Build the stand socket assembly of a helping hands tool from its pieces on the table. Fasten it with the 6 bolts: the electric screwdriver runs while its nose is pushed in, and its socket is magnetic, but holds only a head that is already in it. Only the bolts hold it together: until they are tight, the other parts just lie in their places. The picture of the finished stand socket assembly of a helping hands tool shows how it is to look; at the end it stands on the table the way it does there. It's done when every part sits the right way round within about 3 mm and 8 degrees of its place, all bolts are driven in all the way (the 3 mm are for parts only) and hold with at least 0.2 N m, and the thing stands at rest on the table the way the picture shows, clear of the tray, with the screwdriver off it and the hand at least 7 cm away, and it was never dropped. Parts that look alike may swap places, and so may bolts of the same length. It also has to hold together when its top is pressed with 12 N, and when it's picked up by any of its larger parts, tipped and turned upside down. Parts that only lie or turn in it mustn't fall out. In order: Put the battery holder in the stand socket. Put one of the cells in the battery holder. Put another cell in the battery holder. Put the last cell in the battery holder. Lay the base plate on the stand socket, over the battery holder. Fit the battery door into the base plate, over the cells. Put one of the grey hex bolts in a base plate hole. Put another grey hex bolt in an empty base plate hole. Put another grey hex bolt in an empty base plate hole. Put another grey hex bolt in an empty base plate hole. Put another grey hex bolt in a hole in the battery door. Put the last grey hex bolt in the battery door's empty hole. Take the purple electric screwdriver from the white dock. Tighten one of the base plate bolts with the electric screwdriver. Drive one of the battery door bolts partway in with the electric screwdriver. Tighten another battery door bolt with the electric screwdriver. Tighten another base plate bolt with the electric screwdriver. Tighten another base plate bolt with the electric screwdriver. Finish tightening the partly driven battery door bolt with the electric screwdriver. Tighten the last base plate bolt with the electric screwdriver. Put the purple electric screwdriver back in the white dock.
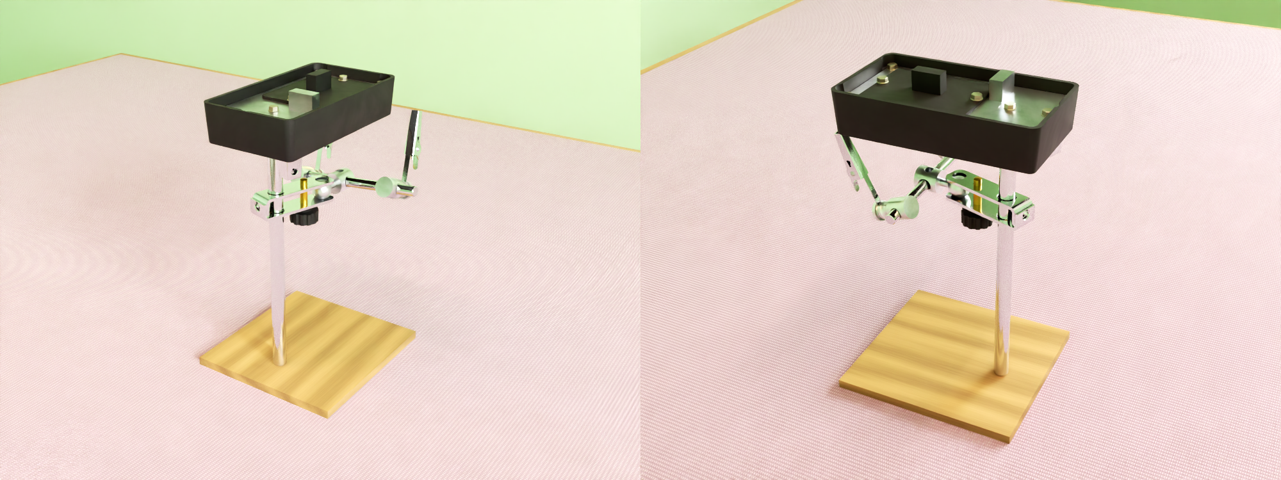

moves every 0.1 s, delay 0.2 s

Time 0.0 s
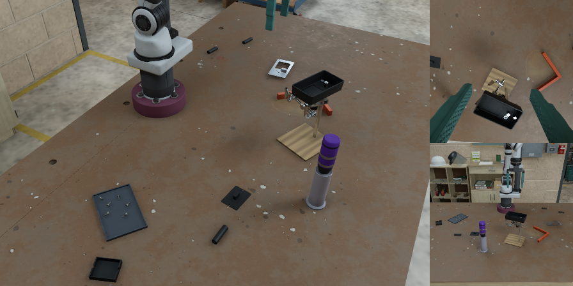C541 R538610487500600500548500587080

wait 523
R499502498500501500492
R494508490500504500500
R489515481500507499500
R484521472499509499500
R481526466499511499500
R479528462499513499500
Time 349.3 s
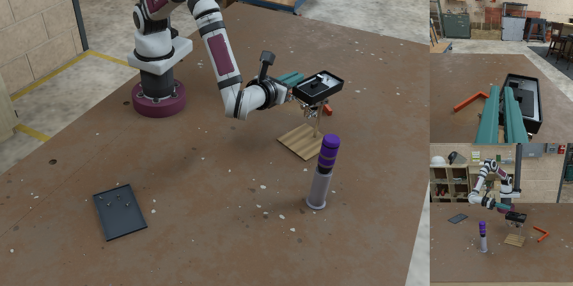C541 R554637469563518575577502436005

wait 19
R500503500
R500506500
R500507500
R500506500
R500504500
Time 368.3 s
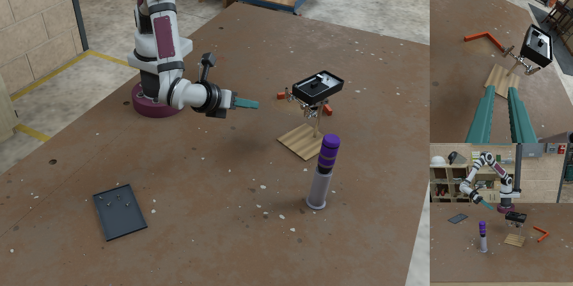C541 R519650451565557551575460447017

R449525478475492508500
R449525479477491510500
R448525479478490512500
R448525479479489513500
R447525479481488514500
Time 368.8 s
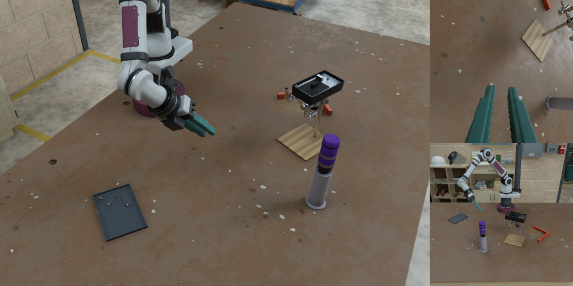C541 R493663439551581528586454478017

R447524480484488516500
R447524480486488517500
R448524480487487517500
R450522482489488516500
R453520485492489515500
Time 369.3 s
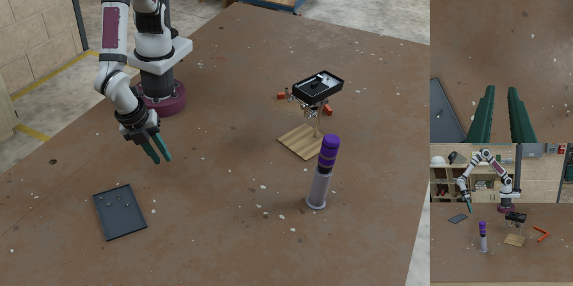C541 R465676429525596509596474508017

R459519487494491513500
R465518489496492511500
R476517493497495509500
R486517496499497506500
R494514499
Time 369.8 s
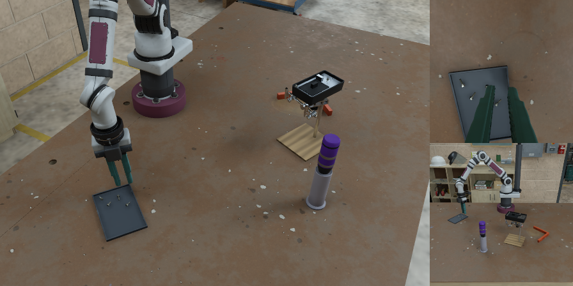C541 R444686421503600501596496527017

hold
hold
hold
hold
hold
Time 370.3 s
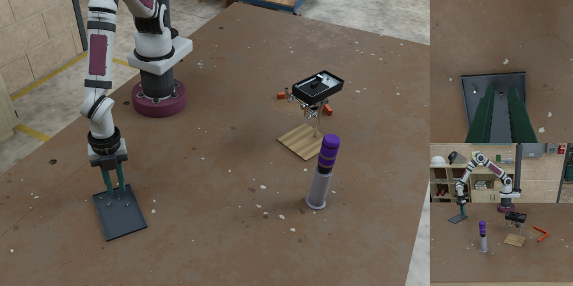C541 R441690421500600500596500529017

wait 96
R500500500499500500495
R501503500499501500500
R501506499500502500500
R502507500501502500500
R501506500500502500500
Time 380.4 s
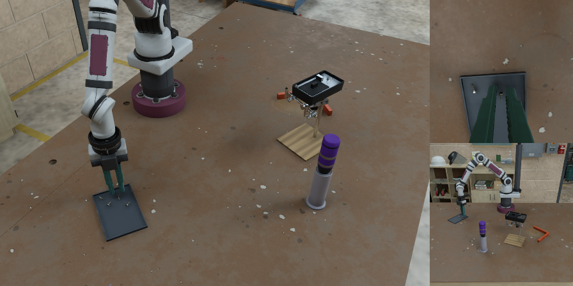C541 R441692421500600500596500527012

R501505500
R500504500
R500503500
hold
R500501500500500500496
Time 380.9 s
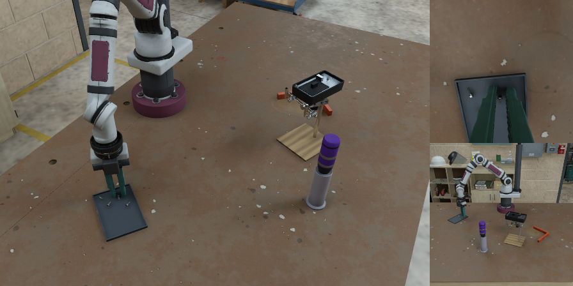C541 R442694421500600500597500525012

hold
R500501500500500500497
hold
hold
R500501500500500500497
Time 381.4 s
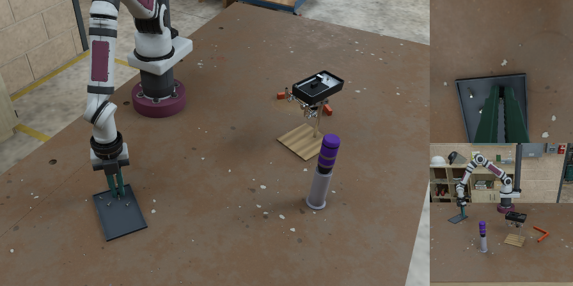C541 R442694421499600500597501525006

hold
R500501500500500500504
hold
hold
hold
hold
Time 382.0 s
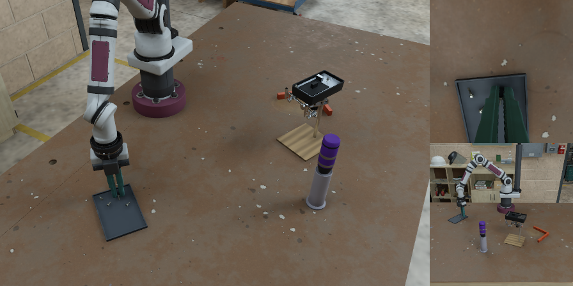C541 R442694421499600500597501525006

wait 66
R501496500
R501484501
R505472503501497501500
R512463507502494503500
R520459511503490505500
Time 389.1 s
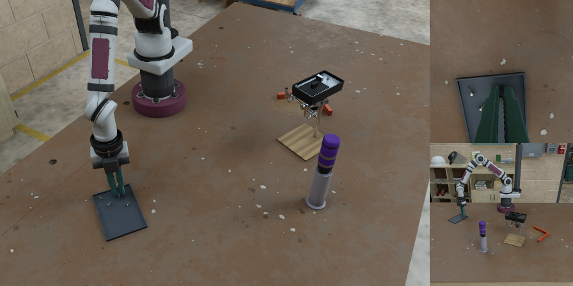C541 R442690421499600500597501526006

R526460516505486506500
R532463520506482508500
R535466523506479510500
R537468524506477511500
R538470525507476512500
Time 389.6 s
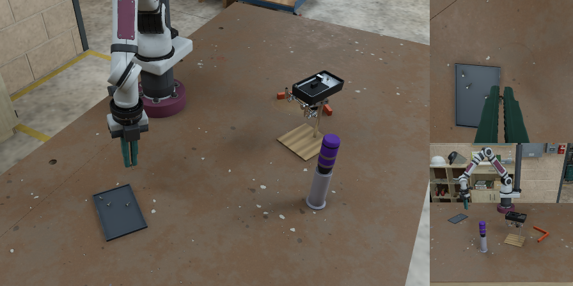C541 R455669429487599503587510549006

R539472524507474513500
R540474524506472514500
R541475523505471515500
R541476521505470517500
R543477519504470518500
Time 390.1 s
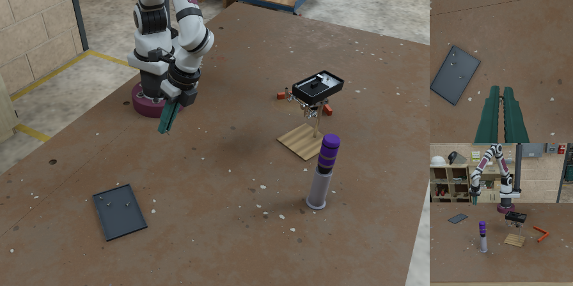C541 R475654441462592500551521583006

R545479518503469518500
R546481516501469518500
R547482514500470518500
R549484513499471518500
R551486512498472517500
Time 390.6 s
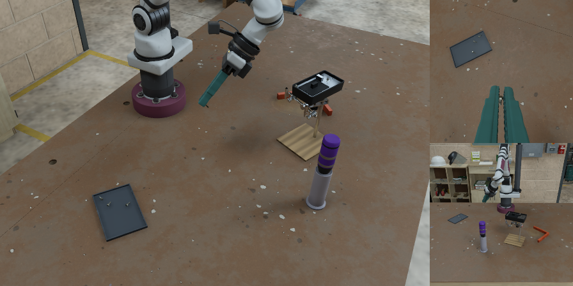C541 R498642450440576475491525596006

R552488512497474516500
R552490513496476515500
R553491514495476514500
R554492515494477513500
R555493516494479513500
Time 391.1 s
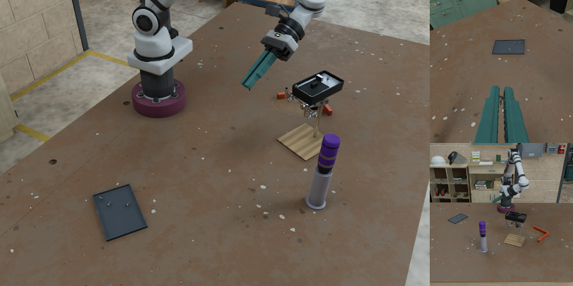C541 R525635457439555442442520579006

R555494517493480512500
R554496518493481511500
R553497520493482510500
R552499522493483509500
R548500523493485508500
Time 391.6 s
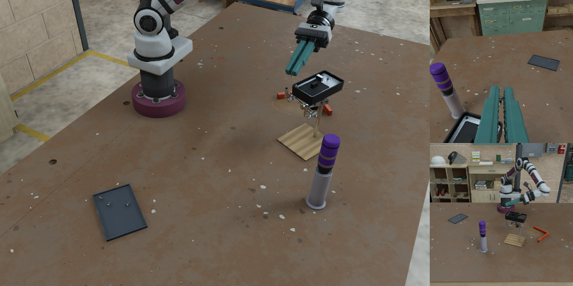C541 R553632466454535418415511552006

R543502522493487507500
R537506519494489505500
R528510515495491504500
R516515509
R508515504499497501500
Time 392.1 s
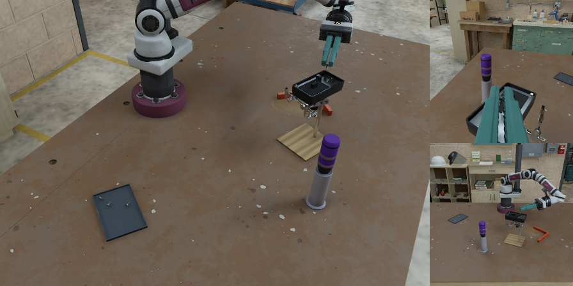C541 R575633477470521407405504531005

hold
hold
hold
hold
hold
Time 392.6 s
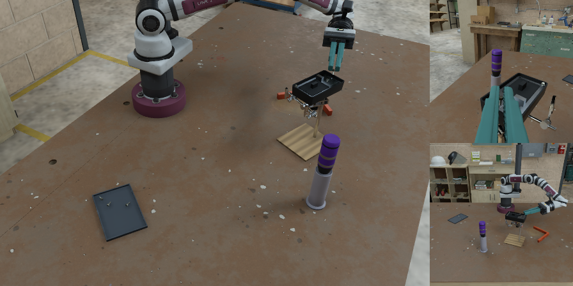C541 R578637479473519405404503528005

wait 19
R500502500
R501504499
R501506499
R501505499
R500504500
R500503500
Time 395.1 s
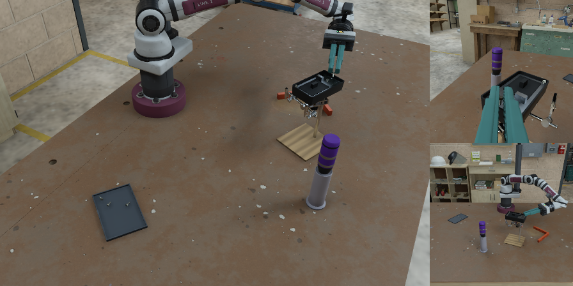C541 R579640478473519405404503528005

R500502500
R500502500
R500502500
R500502500
hold
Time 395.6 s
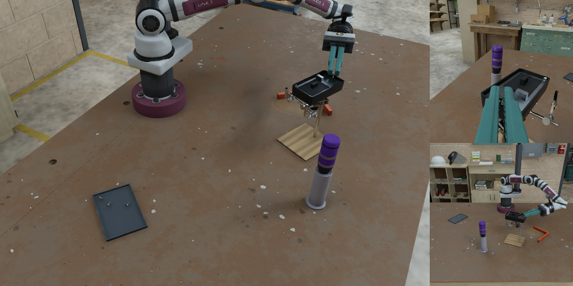C541 R579641479473519405404503528005

hold
hold
hold
hold
hold
hold
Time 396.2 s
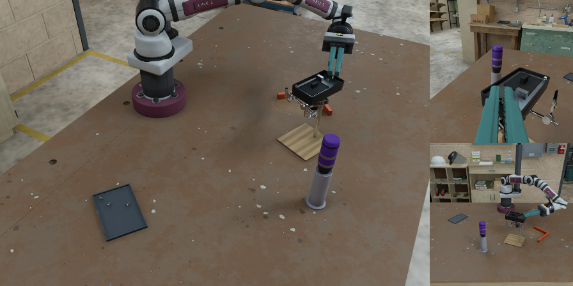C541 R579641478473519405404503528005

hold
hold
hold
hold
hold
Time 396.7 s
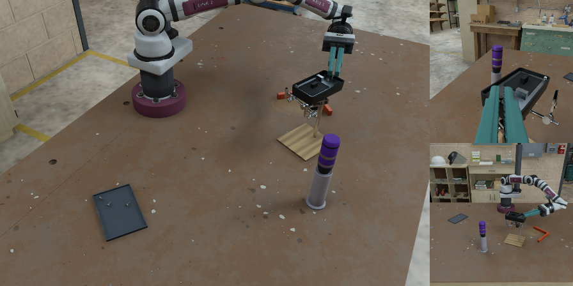C541 R579641478473519405404503528005

hold
hold
hold
hold
hold
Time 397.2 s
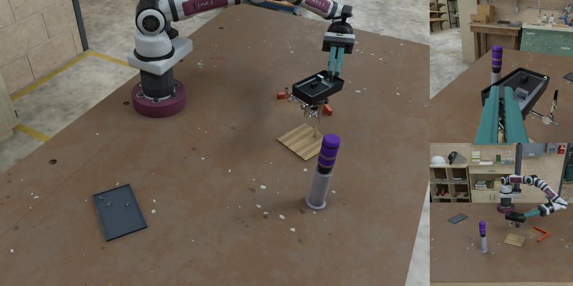C541 R579641478473519405404503528005

hold
hold
hold
R500500500500500500514
R500500500500500500506
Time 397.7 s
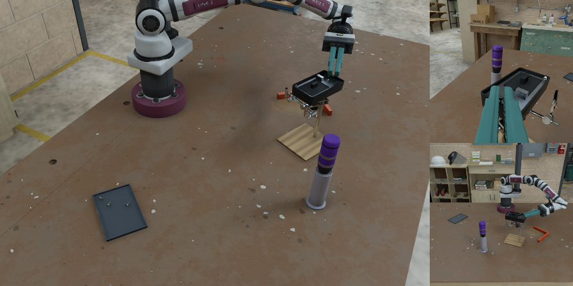C541 R579641478473519405404503528005

hold
hold
hold
hold
hold
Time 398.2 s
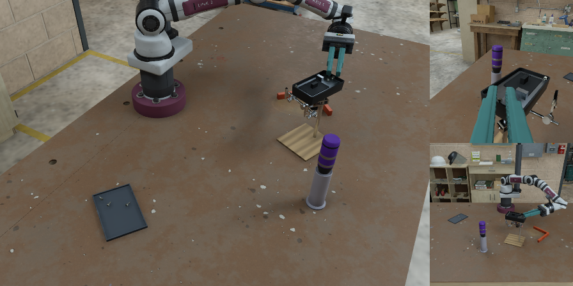C541 R579641478473519405404503528011

hold
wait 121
R499495500
R497485499
R489478494503502502506
R476480486507506504500
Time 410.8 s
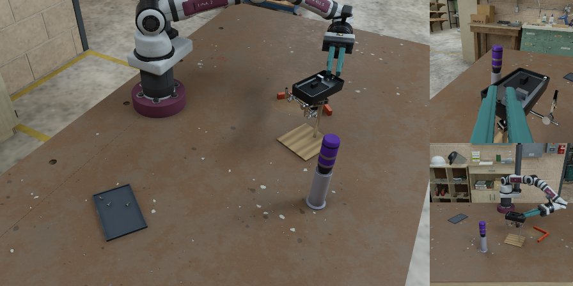C541 R578640478474519405404503528011

R463486479510508505500
R455493476512510506500
R450499476514511506500
R449504477516511506500
R448506478517511505500
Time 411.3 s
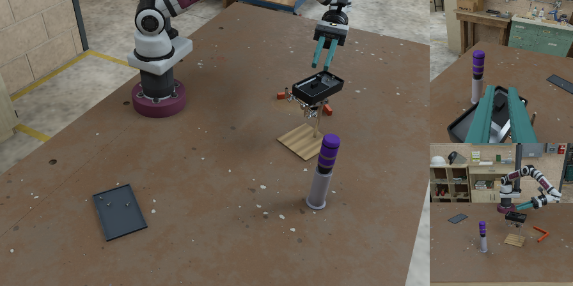C541 R562632469461530413408491538017

R448508480517511505500
R448510481518511503500
R449512482519511502500
R450514484520510500500
R450515485520509499500
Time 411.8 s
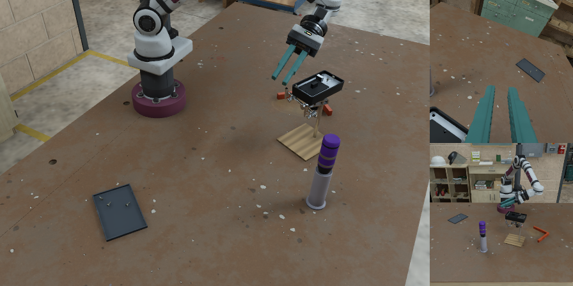C541 R535636457445551434417471547017

R450517484520509497500
R451519484520509495500
R453520484519508493500
R455522483519508491500
R457523481518507489500
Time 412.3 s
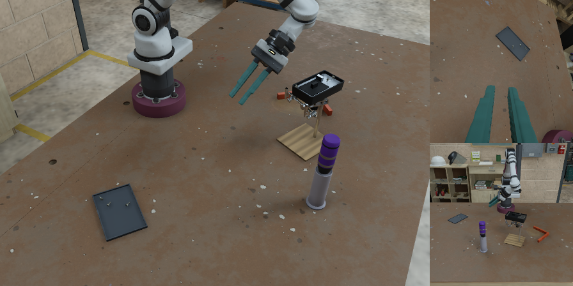C541 R507647448441574468422457546017

R459523479515506488500
R461524478513505487500
R462524476510504486500
R462524475508503485500
R463525474506503485500
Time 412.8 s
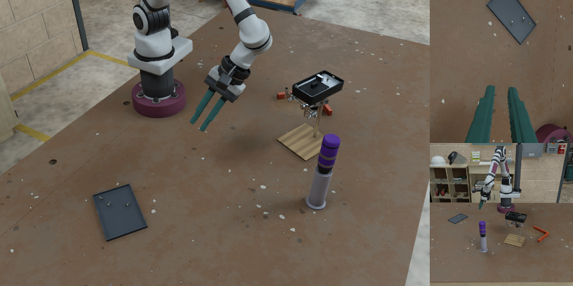C541 R486660437458590497418463543017

R464525472503502485500
R463524471501502486500
R463524470500502487500
R463524471498501488500
R464524472497501489500
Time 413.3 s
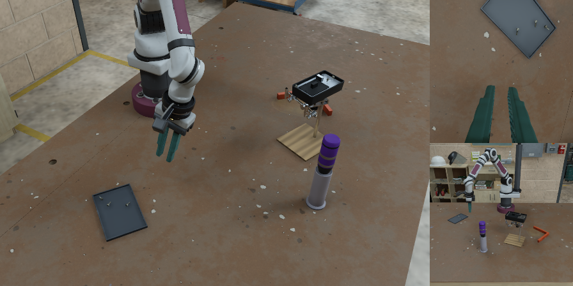C541 R466672422483598505413482545017

R467523475496501491500
R472522479496501493500
R477522483496501495500
R483521488497501497500
R490519494498500498500
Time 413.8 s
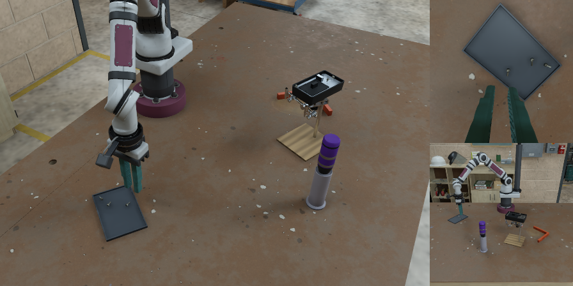C541 R452683411498600502412498547017

R495515497
hold
hold
R500500500
hold
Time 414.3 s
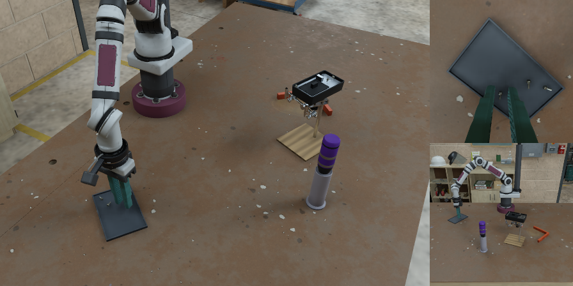C541 R448690409501600500412501548017

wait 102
R500501500500501500495
R500504500500504500500
R500507500500506500500
R500507500500506500500
R500506500500504500500
R500505500
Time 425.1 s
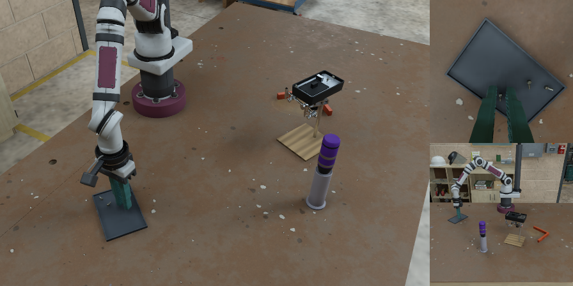C541 R448692409501600500415501553012

R500504500
hold
R500501500499500500495
hold
R500501500500500500500
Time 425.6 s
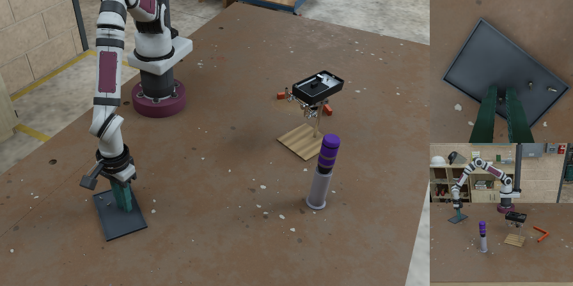C541 R448694409501600500416501555012

R501501500500500500497
hold
hold
R500501500500500500504
hold
